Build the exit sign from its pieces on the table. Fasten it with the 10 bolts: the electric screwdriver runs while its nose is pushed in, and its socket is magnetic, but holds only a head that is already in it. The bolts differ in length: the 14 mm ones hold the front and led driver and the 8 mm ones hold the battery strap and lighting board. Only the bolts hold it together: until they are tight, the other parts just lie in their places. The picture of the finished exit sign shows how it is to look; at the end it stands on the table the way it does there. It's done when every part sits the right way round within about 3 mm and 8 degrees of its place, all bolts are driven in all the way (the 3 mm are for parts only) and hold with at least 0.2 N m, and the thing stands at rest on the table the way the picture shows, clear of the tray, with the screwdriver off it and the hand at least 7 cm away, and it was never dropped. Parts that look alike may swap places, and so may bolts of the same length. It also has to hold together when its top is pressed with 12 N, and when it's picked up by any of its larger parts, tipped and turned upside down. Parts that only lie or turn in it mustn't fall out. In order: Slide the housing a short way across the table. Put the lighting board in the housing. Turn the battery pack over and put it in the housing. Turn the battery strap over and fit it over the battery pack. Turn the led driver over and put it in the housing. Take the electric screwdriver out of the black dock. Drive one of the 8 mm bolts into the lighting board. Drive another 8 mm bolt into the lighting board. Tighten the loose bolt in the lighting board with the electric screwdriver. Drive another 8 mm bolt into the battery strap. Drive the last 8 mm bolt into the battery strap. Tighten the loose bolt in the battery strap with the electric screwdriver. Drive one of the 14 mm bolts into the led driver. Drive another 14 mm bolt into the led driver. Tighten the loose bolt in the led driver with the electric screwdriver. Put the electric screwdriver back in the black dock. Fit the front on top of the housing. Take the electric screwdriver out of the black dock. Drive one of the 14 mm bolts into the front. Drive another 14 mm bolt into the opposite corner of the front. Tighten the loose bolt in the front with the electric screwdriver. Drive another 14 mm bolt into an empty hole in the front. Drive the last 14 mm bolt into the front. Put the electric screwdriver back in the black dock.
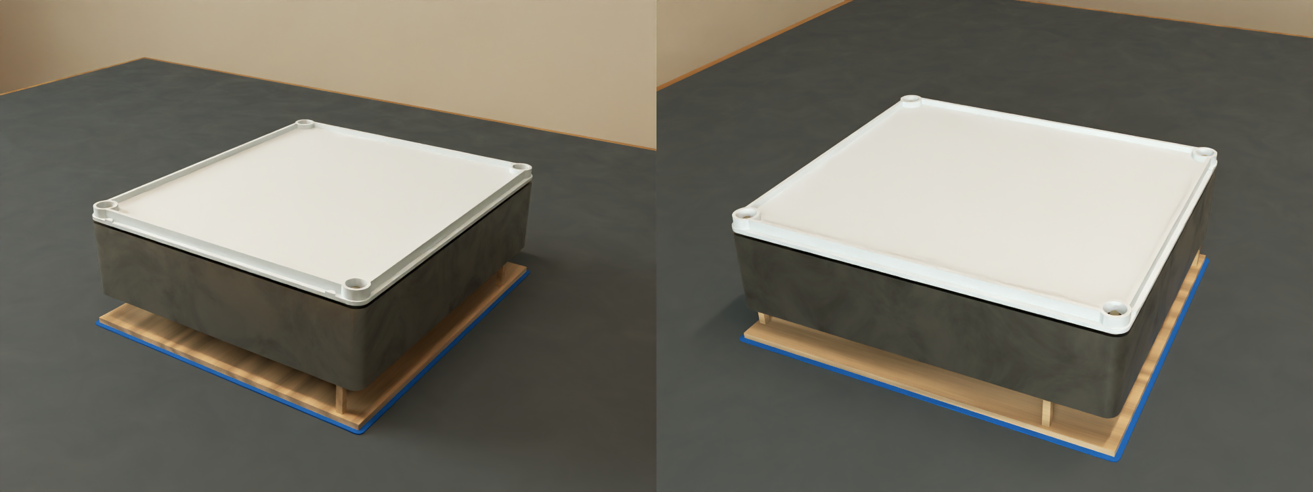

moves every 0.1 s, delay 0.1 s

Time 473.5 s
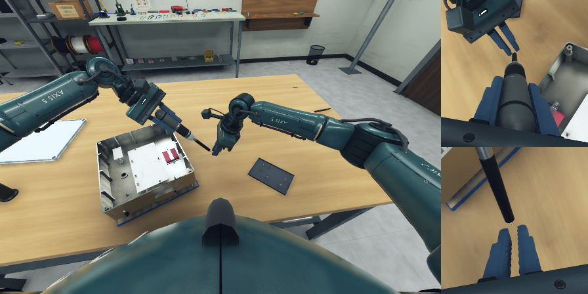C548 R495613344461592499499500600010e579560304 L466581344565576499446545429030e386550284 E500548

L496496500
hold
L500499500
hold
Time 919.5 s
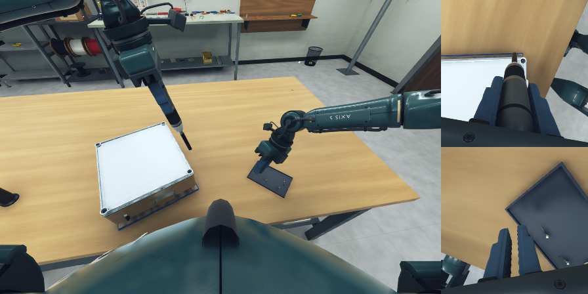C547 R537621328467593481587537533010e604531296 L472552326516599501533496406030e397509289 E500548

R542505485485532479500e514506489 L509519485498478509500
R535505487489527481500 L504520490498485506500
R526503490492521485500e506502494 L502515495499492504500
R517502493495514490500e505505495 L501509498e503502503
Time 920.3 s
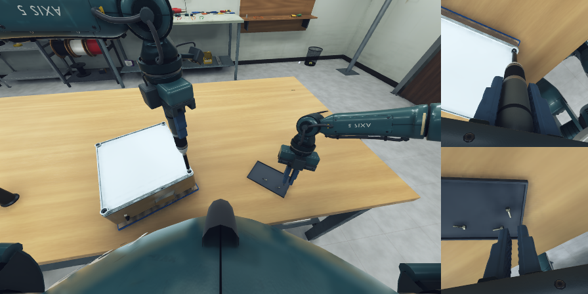C547 R560624319490595470595500468010e611534291 L476562318500600499564500423030e405505293 E500548

hold
hold
hold
hold
hold
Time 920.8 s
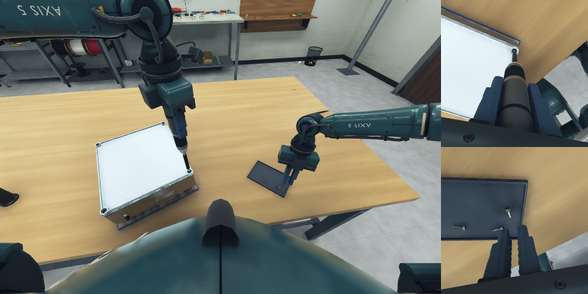C547 R560624319490595470595500468010e611534291 L476562318500600499564500423030e405505293 E500548

hold
hold
hold
hold
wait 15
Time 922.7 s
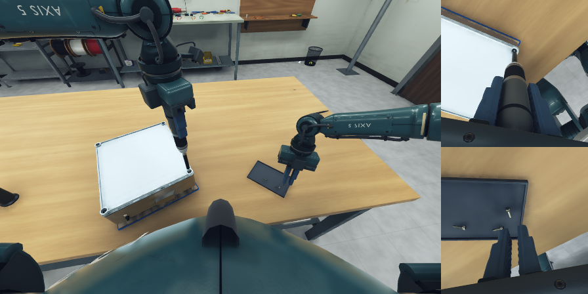C547 R560624319490595470595500468010e611534291 L476562318500600499564500423030e405505293 E500548

hold
hold
hold
hold
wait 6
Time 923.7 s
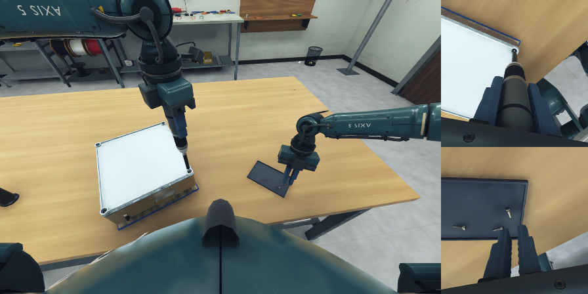C547 R560624319490595470595500468010e611534291 L476562318500600499564500423030e405505293 E500548

hold
hold
hold
hold
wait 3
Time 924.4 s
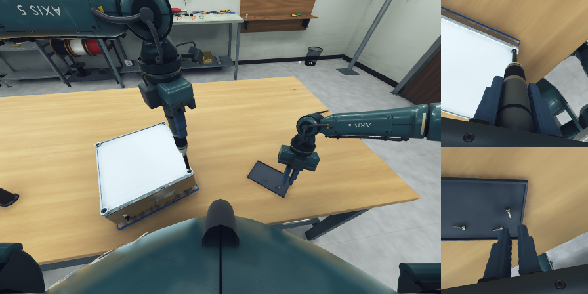C547 R560624319490595470595500468010e611534291 L476562318500600499564500423030e405505293 E500548

hold
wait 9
R500502500 L500501500
R499506501 L501503501
R498510502 L502505501
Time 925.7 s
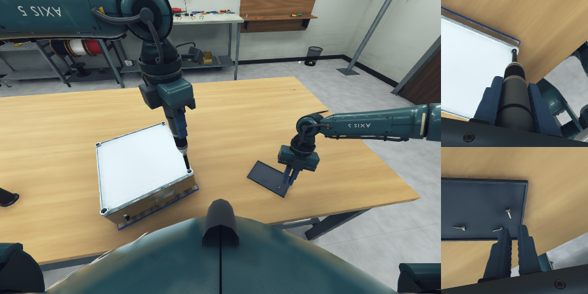C547 R560625319490595470595500468010e611534291 L476563318500600499564500423030e405505293 E500548

R497513502 L502504501
R498512501 L501503500
R499509501 L500502500
R500506501 L500502500
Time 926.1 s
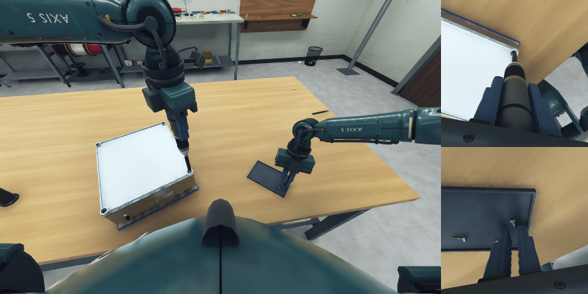C548 R559629320490595470595500468010e609537292 L477564318500600499564500423030e406506294 E500548

R500504500
R500502500
R500502500500500500490
L500499500
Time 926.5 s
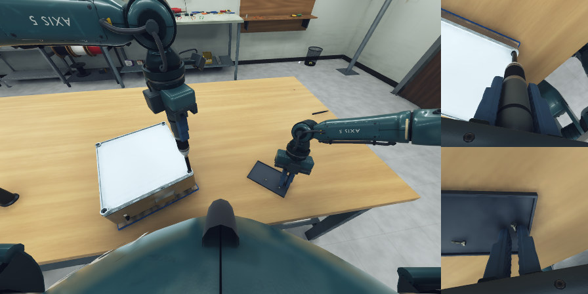C547 R559631320490595470595500468009e609537293 L477565318500600499564500423030e406506294 E500548

hold
L500499500
hold
hold
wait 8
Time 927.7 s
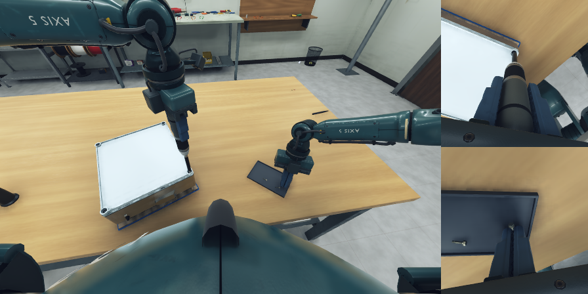C547 R559630320490595470595500468002e609538293 L476565318500600499564500423030e406506294 E500548

hold
L501500500
hold
hold
hold
hold
hold
hold
hold
hold
hold
L500500500
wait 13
L501499500
L501498500
L500498501
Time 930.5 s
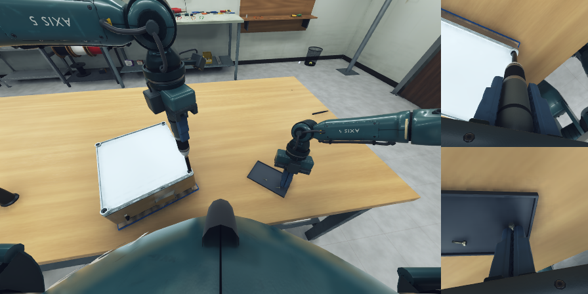C547 R559630320490595470595500468002e609538293 L477565318500600499564500423030e406506294 E500548

L499499501
L499501500
L499503499
hold
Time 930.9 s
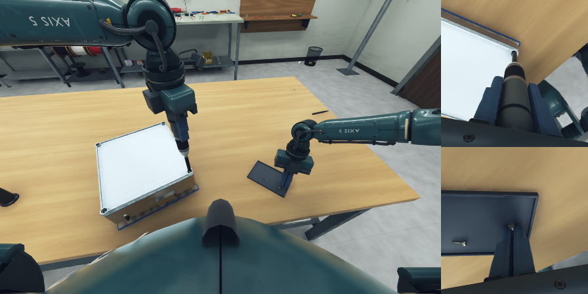C547 R559630320490595470595500468002e609538293 L476565318500600500564500423030e406506294 E500548

L500502500
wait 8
L499500500
L499499500
L499498500
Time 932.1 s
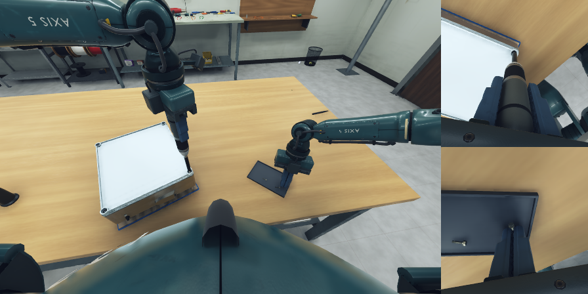C547 R559630320490595470595500468002e609538293 L476565318500600500564500423030e405506294 E500548

hold
L500501500
L500503501
hold
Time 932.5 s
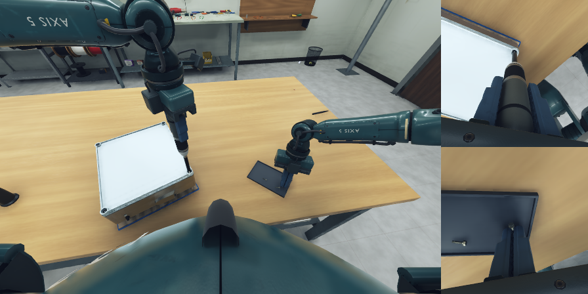C547 R559630320490595470595500468002e609538293 L476565318500600500564500423030e405506294 E500548

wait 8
L500501500
L501499500
hold
L500499501
L500500501
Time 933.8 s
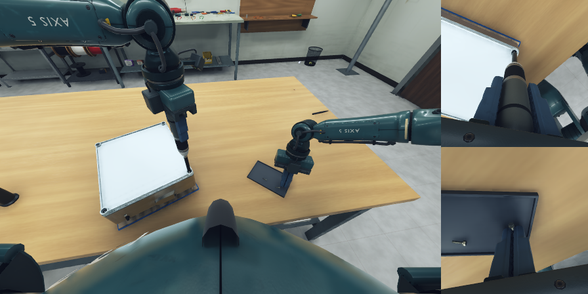C547 R559630320490595470595500468002e609538293 L476565318500600499564500423030e405506294 E500548

L500501501
L500501500
hold
hold
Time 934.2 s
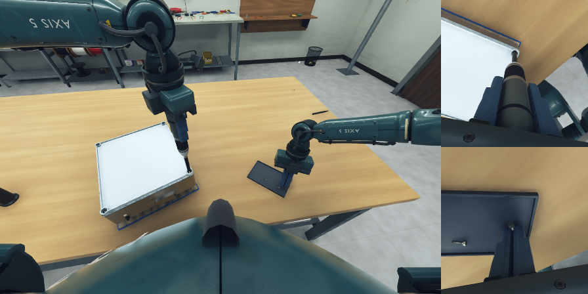C547 R559630320490595470595500468002e609538293 L476566318500600500564500423030e405506294 E500548

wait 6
L500501500
L500503500
L500504500
L500503500
L500502500
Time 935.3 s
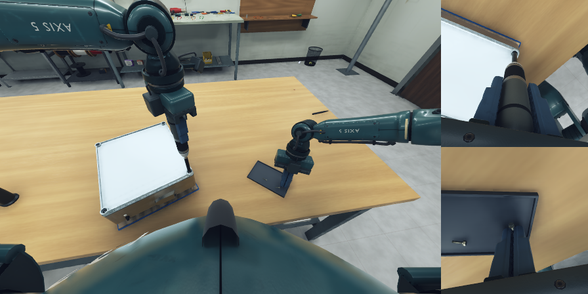C547 R559630320490595470595500468002e609538293 L476567318500600500564500423030e405507294 E500548

L500501500
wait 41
L500501500
L500503500
L500505500
L500506500499500501500
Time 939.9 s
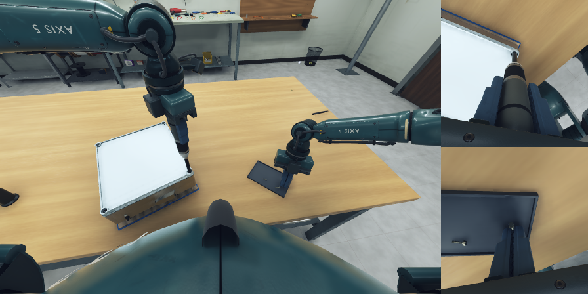C547 R559631320490595470595500468002e609538293 L476567318500600500564500423030e405507295 E500548

hold
L500505500
hold
hold
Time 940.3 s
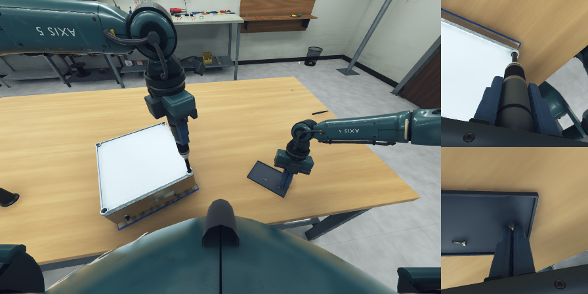C547 R559631321489595470595500468002e609538293 L476568319500600500564500423030e405508295 E500548

hold
hold
hold
hold
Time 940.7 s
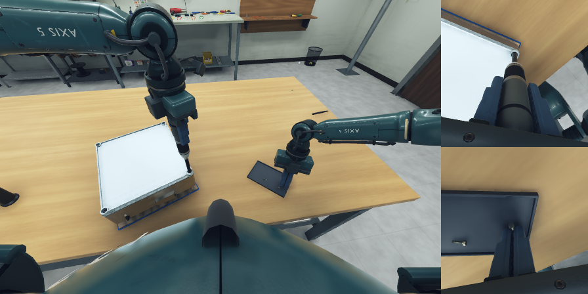C547 R559631321490595470595500468002e609538293 L476568319500600500564500423030e405508295 E500548

hold
hold
hold
hold
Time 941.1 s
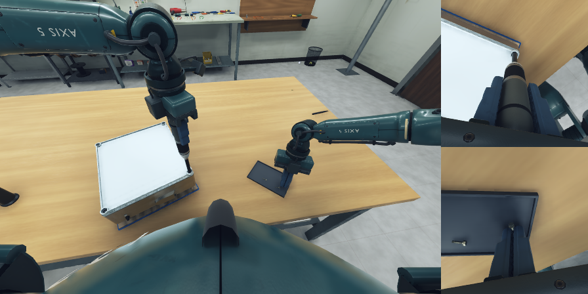C547 R559631321490595470595500468002e609538293 L476568319500600500564500423030e405508295 E500548

hold
hold
hold
hold
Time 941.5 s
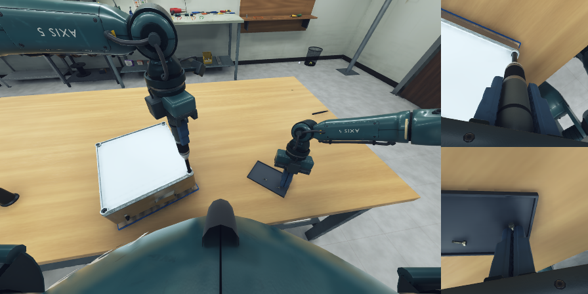C547 R559631320490595470595500468002e609538293 L476568319500600500564500423030e405508295 E500548

L500502500
L500501500
L500500500
L500500500
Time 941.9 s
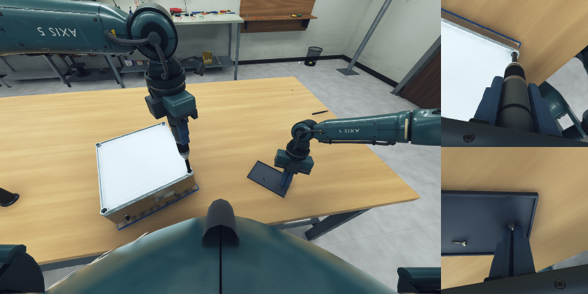C547 R559630320490595470595500468002e609538293 L476568319500600499564500423030e405508295 E500548

hold
hold
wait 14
R501500500 L500500500
R500498500500499500500 L500498500
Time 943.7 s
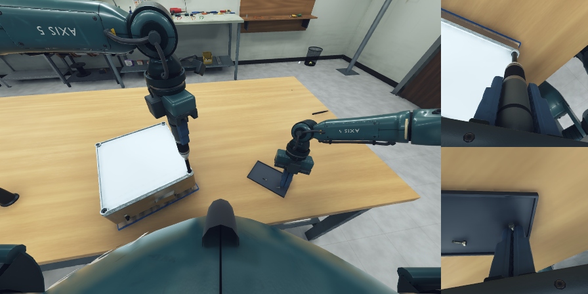C547 R559630320490595470595500468002e609538293 L476568319500600499564500423030e406507295 E500548

R496494501501496502500 L500494501
R488490505503491504500 L499489501500500499500
R480488508505485507500 L497485504500500496500
R470488511507477510500 L494486510500500493500
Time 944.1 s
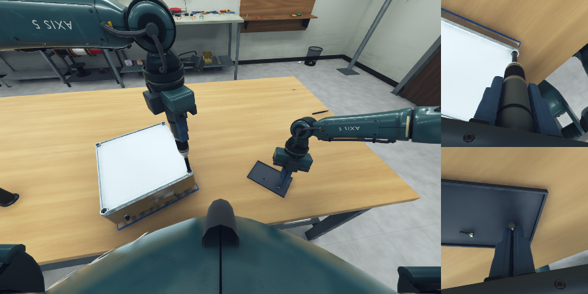C547 R556628322489595471597505477002e608537293 L476565319501600499564499423030e405507295 E500548

R461489514510470513500 L489490517500499489500e479507488
R454491517513465515500 L485496523500499484500
R450491519515461516500 L482503527501500479500
R448491519516459515500 L479513531501500476500
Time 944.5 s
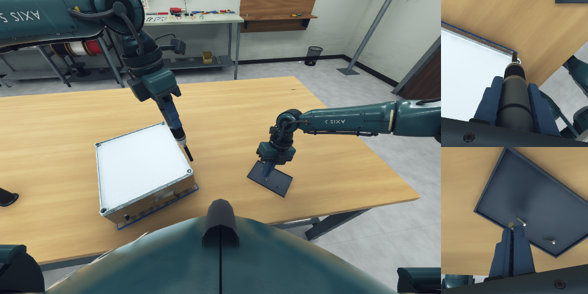C547 R539623328481596479594523524002e603537297 L471562327520598499563486424030e397510290 E500548

R448491518517459514500 L479522530500500475500
R447491518518459513500 L482527526500500476500
R448491518519459512500 L488528521500500480500
R451492517520460511500e473504512 L494528516501500485500
